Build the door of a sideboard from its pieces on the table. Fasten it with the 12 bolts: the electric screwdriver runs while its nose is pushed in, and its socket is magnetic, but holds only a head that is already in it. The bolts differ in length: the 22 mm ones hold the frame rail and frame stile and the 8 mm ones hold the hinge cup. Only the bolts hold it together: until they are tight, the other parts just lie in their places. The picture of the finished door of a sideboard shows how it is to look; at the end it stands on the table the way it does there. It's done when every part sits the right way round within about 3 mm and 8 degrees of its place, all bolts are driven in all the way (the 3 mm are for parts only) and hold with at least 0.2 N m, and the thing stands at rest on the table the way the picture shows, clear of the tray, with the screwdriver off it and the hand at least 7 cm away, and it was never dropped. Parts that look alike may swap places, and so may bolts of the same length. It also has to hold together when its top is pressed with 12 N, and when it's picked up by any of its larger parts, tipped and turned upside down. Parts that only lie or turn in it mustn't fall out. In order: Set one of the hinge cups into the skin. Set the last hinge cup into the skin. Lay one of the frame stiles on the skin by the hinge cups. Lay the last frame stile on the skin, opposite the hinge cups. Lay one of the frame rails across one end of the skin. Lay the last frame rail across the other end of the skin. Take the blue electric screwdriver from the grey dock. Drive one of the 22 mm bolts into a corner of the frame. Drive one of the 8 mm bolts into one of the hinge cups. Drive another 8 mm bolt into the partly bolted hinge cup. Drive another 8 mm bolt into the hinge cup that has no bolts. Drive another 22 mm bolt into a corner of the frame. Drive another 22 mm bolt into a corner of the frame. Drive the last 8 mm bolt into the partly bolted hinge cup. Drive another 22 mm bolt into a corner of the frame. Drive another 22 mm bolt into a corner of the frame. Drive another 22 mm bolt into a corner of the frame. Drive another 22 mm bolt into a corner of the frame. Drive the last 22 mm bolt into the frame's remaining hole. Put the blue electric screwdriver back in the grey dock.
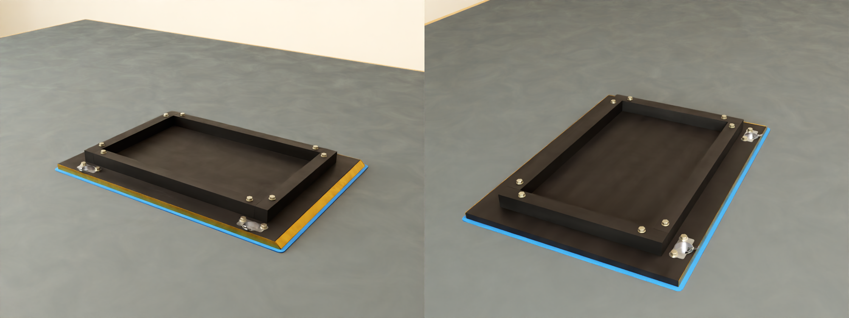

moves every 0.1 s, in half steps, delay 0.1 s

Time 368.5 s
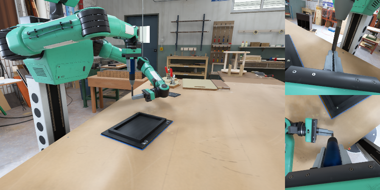C515 R481530502501600500421500438034e451474415 L481572502406513470469500595002e496527596

R500492500
R498496500
R496498497
R496500497
R498502498
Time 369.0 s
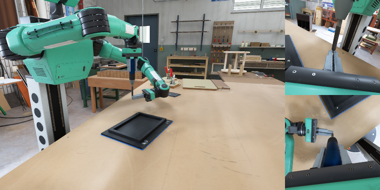C515 R482530502500600500421500438034e451474415 L481572502406513469469500595002e496527596

R496506499
R494512499
R495514497
R495510497
R495508497
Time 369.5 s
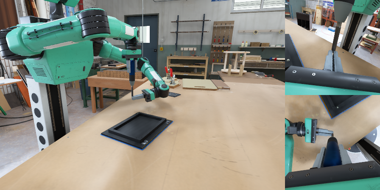C515 R481532502500600500421500438034e451475414 L481572502406514469469500595002e496527596

hold
R496506499
R498506500
R498500500
R498494500
hold
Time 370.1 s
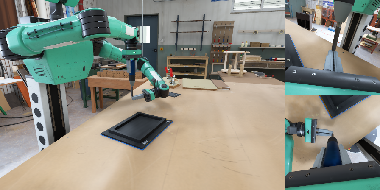C515 R481531502500600500421500438034e451475414 L481572502406514469469500595002e496527596

hold
hold
R496502499
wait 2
R496500499
R496494499
R496486499
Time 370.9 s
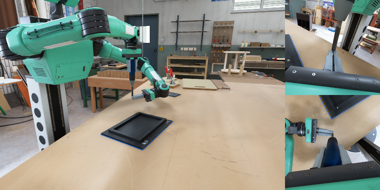C515 R482530502500600500421500438034e451474415 L481572502406514469469500595002e496527596

R496482499
R496478499
R498482500
hold
hold
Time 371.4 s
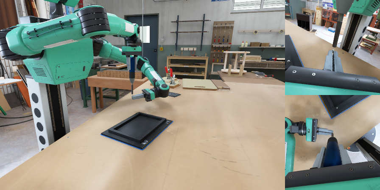C515 R481527503500600500421500439034e450473415 L481572502406513469469500595002e496527596

hold
hold
hold
R496496497
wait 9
L502498500
L508498502
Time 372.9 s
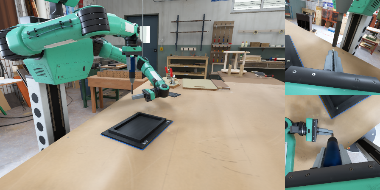C515 R481527502500600500421500438034e450473415 L481572502406513469469500595002e496527596

L519496508
L531496516500500498500
L545500538508500489500
L557506560519498477500e501460525
L562508576522496470500
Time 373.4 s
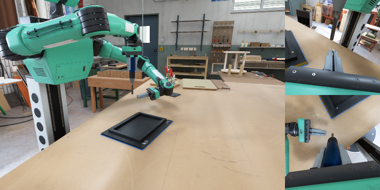C515 R482527502500600500421500438034e450473415 L490572509407520470469497595002e496525597

L562510580525496468500
L562510580525496466500
L564510580525496466500
L563512582525494468500e488464528
L563512582523492468500
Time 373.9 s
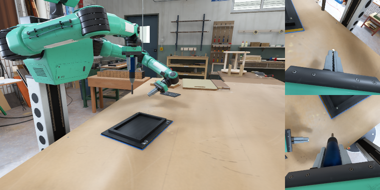C515 R481527502500600500421500438034e450473415 L509575531420553474462487591002e493514608

L563510582521492465500
L565508582521492465500
L565510582523490468500
L563510582521490467500
L565508582519490465500
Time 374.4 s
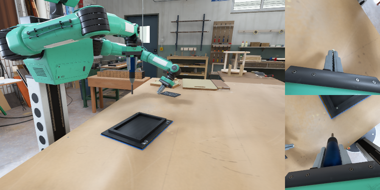C515 R481527502500600500421500438034e450473414 L528579554443580481449483584002e488506616

L567508583519490465500e486480518
L567510583519488465500
L569510583517488465500
L569508583517488465500
L571504584517486465500
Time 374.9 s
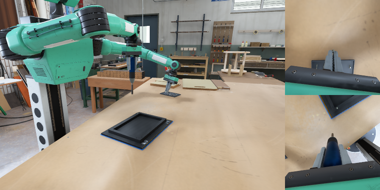C515 R481527502500600500421500438034e450473414 L548582577473596491436489576002e483502622

L566506578515486464500
L557510571513488466500
L538516546509494477500
L515522519502498490500
L502524502
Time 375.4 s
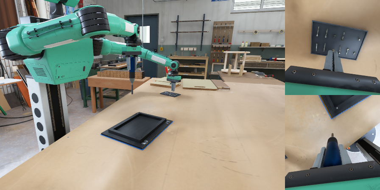C515 R481527502500600500421500438034e450473414 L563586595500600500427500568002e480502626

L498520500
L496512499
L498506500
L498502498
hold
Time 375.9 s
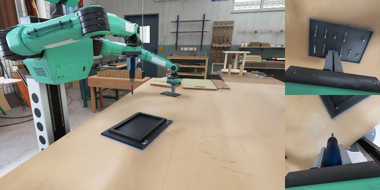C515 R481527502500600500421500438034e450473414 L564590595500600500427500568002e481503625

hold
hold
L496496499500500500515
L496496499500500500510
hold
hold
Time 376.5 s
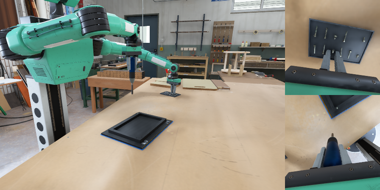C515 R481527502500600500421500438034e450473414 L564591595500600500427500568012e481503625

hold
L498494498
L499488496
L499478496
L500468500
L500468502e504488499
L498476502
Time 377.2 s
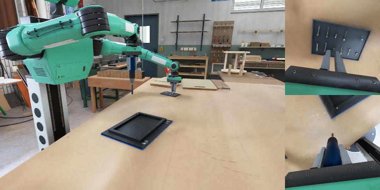C515 R481527502500600500421500438034e450473414 L564586595500600500427500568012e480502625

L498484500
hold
hold
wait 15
L498498500
L498504500
